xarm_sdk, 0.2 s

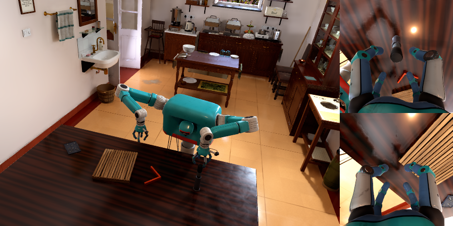R 349 -268 930, 0 1 -100, 30 -95 -1, 50, tips 0 -31 123, 32 0 123, 0 32 123, -31 0 123. L 441 250 1003, 0 0 -100, 76 65 0, 75, tips 0 44 123, 44 0 123, 0 -44 123, -44 0 123. Base. Camera 1720 569 2069, -80 -36 -49, -45 89 8
right.set_servo_cartesian([349.3, -268.1, 930.0, -179.6, 0.0, 17.4])
right.set_gripper_position(336)
right.move_thumb(0.0, -31.3, 123.2)
right.move_index(31.6, 0.0, 123.4)
right.move_middle(0.0, 31.9, 122.9)
right.move_ring(-31.4, 0.0, 123.4)
left.set_servo_cartesian([440.6, 250.4, 1003.4, -179.9, 0.0, 130.5])
left.set_gripper_position(502)
left.move_thumb(0.0, 43.9, 123.3)
left.move_index(43.8, 0.0, 123.1)
left.move_middle(0.0, -44.0, 122.9)
left.move_ring(-43.7, 0.0, 123.0)
base.move(0.0, 0.0, 0.0)

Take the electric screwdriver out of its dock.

right.set_servo_cartesian([349.4, -268.3, 929.8, -179.6, 0.0, 17.4])
right.move_thumb(0.0, -31.4, 123.2)
right.move_index(31.7, 0.0, 123.3)
right.move_middle(0.0, 32.0, 122.8)
right.move_ring(-31.5, 0.0, 123.3)
left.set_servo_cartesian([440.2, 249.7, 967.6, -179.9, 0.0, 130.5])
left.set_gripper_position(506)
left.move_thumb(0.0, 44.6, 123.2)
left.move_index(43.8, 0.0, 123.0)
left.move_middle(0.0, -44.4, 122.8)
left.move_ring(-44.5, 0.0, 122.9)
